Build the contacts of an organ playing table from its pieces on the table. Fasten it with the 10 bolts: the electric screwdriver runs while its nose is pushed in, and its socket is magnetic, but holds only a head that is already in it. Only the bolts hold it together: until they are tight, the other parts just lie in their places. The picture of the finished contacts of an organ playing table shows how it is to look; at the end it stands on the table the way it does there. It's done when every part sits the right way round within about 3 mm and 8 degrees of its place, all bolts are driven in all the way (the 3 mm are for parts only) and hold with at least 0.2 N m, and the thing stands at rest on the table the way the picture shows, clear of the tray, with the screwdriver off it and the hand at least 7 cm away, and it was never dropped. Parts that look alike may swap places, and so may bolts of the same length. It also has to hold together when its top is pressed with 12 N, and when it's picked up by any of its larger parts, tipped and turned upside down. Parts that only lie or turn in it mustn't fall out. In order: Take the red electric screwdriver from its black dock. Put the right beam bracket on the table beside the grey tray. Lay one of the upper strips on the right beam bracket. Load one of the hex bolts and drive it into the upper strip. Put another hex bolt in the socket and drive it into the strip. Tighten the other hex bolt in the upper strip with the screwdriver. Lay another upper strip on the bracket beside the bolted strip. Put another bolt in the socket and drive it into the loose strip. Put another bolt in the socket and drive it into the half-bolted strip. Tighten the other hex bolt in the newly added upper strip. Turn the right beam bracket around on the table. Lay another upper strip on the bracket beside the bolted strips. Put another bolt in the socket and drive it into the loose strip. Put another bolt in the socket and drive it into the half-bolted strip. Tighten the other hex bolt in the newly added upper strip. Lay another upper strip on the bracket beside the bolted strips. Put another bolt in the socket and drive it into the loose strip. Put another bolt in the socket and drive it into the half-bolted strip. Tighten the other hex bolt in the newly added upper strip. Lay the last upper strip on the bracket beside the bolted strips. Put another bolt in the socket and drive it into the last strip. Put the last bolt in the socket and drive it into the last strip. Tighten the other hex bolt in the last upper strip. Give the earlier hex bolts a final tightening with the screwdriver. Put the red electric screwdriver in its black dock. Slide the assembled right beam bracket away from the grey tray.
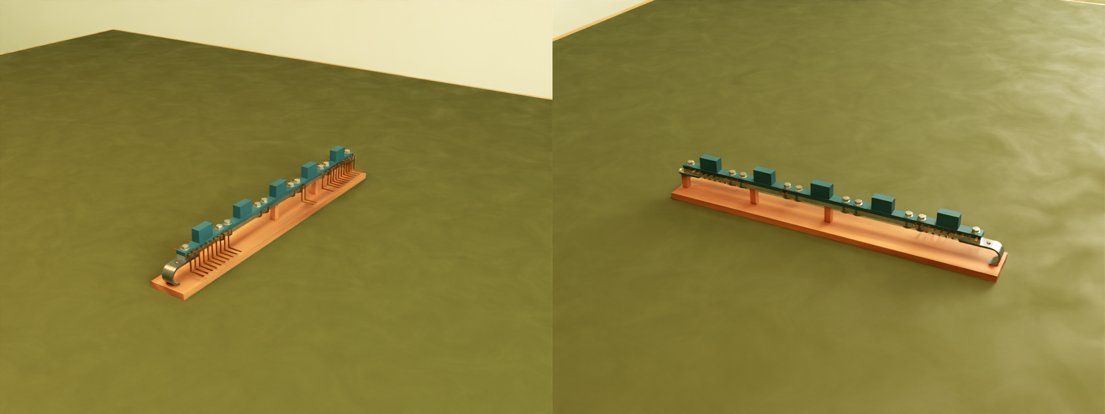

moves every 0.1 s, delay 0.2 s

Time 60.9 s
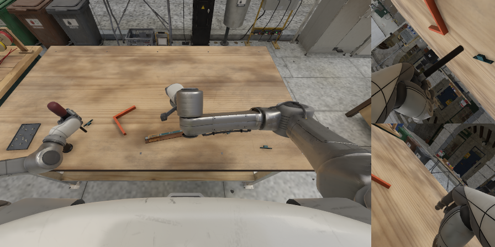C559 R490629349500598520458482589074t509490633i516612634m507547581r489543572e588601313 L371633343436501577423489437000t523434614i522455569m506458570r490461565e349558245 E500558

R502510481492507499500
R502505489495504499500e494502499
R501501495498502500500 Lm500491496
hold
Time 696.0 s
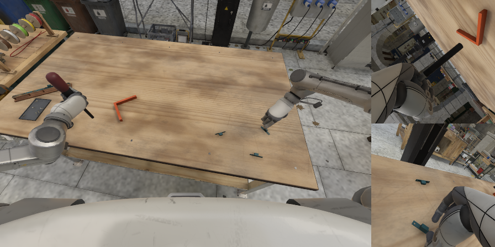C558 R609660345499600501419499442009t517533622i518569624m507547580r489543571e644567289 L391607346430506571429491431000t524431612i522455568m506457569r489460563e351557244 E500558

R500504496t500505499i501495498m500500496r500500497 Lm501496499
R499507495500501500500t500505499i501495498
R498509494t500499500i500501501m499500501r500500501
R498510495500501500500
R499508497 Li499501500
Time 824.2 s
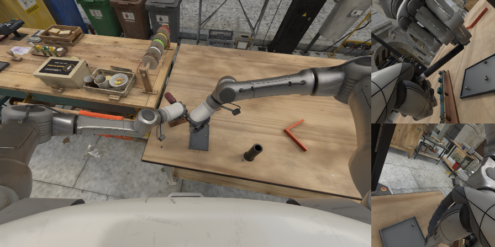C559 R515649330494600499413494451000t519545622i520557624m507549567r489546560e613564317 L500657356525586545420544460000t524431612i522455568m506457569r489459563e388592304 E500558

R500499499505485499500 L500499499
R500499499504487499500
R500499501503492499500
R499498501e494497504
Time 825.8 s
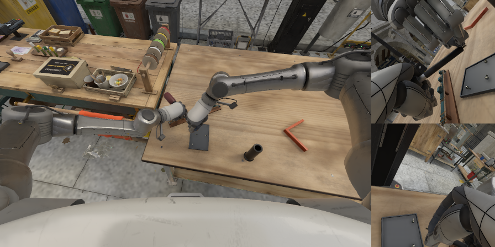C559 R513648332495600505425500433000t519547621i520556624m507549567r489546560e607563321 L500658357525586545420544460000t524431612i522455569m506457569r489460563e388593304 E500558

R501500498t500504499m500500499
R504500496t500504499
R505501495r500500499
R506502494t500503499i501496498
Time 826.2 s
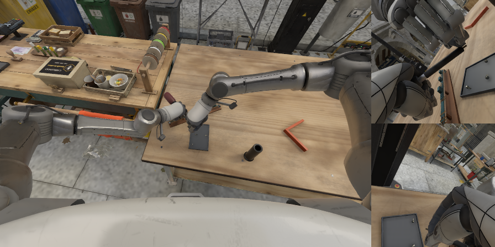C559 R513648332495600505425500433000t519547621i520556623m507549569r489546561e608563321 L500658357525586545420544460000t524431612i522455569m506457569r489460563e388593304 E500558

R506502494t500503499m500499502r500499501 Lr499498498
R505502494t500504499i501495498
R504501493t500505498i501494497m500500501r500500501 Lm500495499
R504499494t500505498m500501499
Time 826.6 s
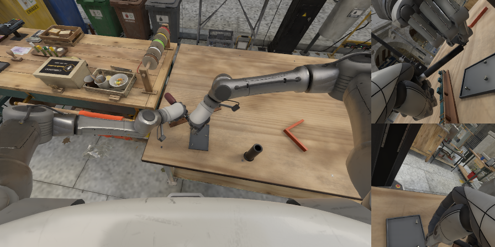C559 R515649330495600505425500434000t519547621i520556623m507548568r489546560e610564319 L501658356524586545420544460000t524431612i522455568m506457568r489460563e388593304 E500558

R503495495t500505498r500501499
R501491497499500500500t500505498
R499487498498500499500t500505498m500500499 Lr500498497
R498485499498500498500t500505498
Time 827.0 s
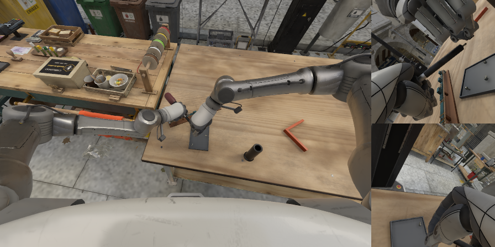C559 R517649328495600505425500434000t519547622i520556623m507549569r489546561e612563318 L501658356525586545420544460000t524431612i522455568m506457569r489459563e388593304 E500558

R497485499498500498500t500505498e494489506
R498488499498500498500t500505498 L500498499
Rt500505498 Lr501498498
R500498499t500505498
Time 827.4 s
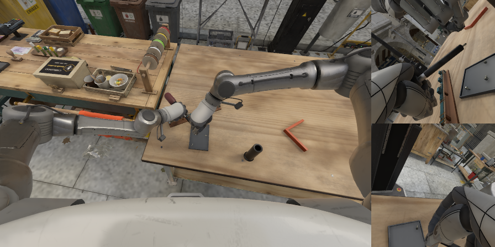C559 R517643328497600502425499434000t519547622i520556623m507549568r489547561e611559319 L501658356525586545420544460000t524431612i522455568m506457569r489459563e388593304 E500558

Rt500505498
Rt500505498
Rt500505498
Rt500505498 Lr499498497
Rt500505498
Rt500505498
Rt500505498 Li500501499
Rt500505498
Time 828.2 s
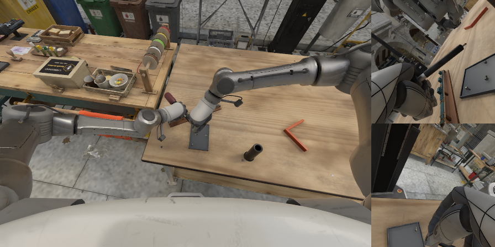C559 R516642328498600501425499434000t519547622i520556623m507549568r489547561e610558320 L501657356525586545420544460000t524431612i522455568m506457569r489459563e388593304 E500558

Rt500505498
Rt500505498
Rt500505498
Rt500505498
Rt500505498
Rt500505498
Rt500505498 Li499500499
Rt500505498
Rt500505498
Rt500505498
Rt500505498
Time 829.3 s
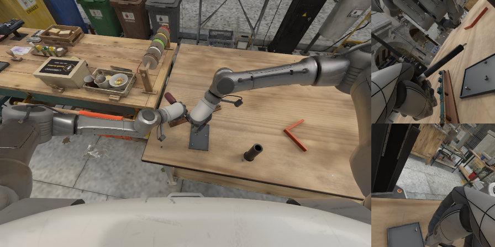C559 R516642328498600501425499434000t519547622i520556623m507549568r489547561e610558320 L501657356525586545420544460000t524431612i522455568m506457569r489459563e388593304 E500558

Rt500505498
Rt500505498
Rt500505498
R501499501499503500500t500502499i501497498m500500501r500500501 L498495502i500500499
R502500504499508499500t498492501i499508500m500499505r500498505 L495489506502500502500
R505501510498516499500t497481501i498518500m499499509r500499506 L491480513507499507500
R509502517497524498500t496480501i497519500m500497509r500497508 L489472519512498512500
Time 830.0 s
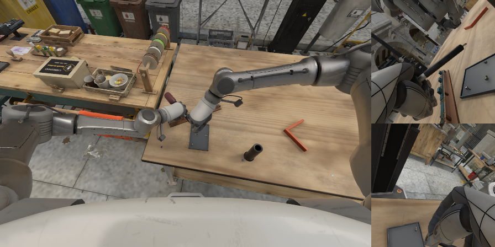C559 R516642328498600501424499435000t519547622i520556623m507549568r489547561e611558320 L500657357525586545420544460000t524431612i522455568m506457569r489459563e388592304 E500558

R513502524497529498500t498485500i498514500m500498505r500498507 L491465522517498517500e509458529
R515503528497532499500m500500504e515497490 L494462521522497522500r500498497e517456531
R516504530496533500500r500500502 L498463518525497525500
R516504532496534500500t500499500 L503466514526497527500e533473529
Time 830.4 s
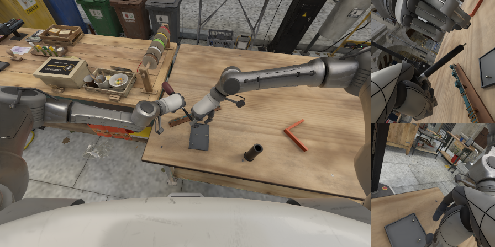C559 R520642336501600496407499463017t516528623i517575623m507546577r489543569e616557317 L496646365511579560414538465000t524431612i522455568m506457569r489459563e388579312 E500558

R517506533496534500500 L509472510527497527500
R517506533496534501500e509503492 L513478507527496528500e547493524
R518507533497533502500 L515488505525496527500i500501499
R518508532497533502500 L517500504522496524500
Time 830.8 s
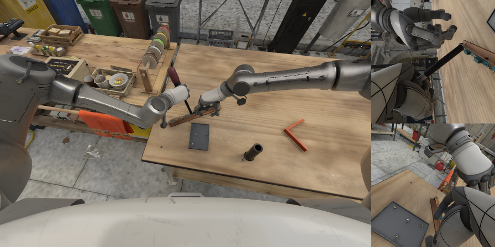C559 R527644350498599489401499513021t515525622i517577623m507547580r489543571e621557312 L494632374483549585405516472000t524431612i522455568m506457569r489459563e400567324 E500558

R517510531497534502500 L514510503516497518500
R515511531498534503500 L509516503510498512500e528516504
R514514528498532503500 L504515501505499506500
R513516526499530503500 L501510500r500499498
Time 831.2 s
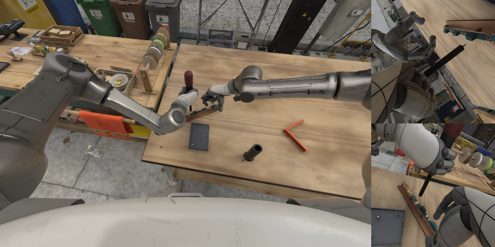C559 R534649364489598486419499559021t515525622i517577623m507547580r489543571e624563307 L499630378468511594405492469000t524431612i522455568m506457569r489459563e419572329 E500558

R509516520500525502500 L499505499
R506514511500517501500 L500503499
R503510505501509501500 Li500500499
R501508501
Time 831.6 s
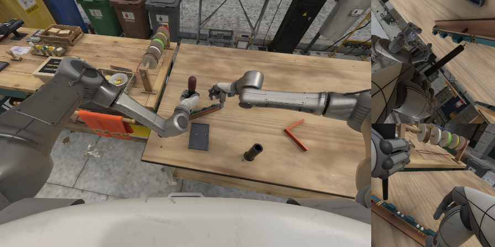C559 R539654375479597489451499587021t515525622i517577623m507547580r489543571e625579301 L500634379467505594406489468000t524431612i522455568m506457569r489459563e423575329 E500558

R499507499 L499498499499500499500
R499507498
R499507498 Lr500498498
R499506499 L499499498
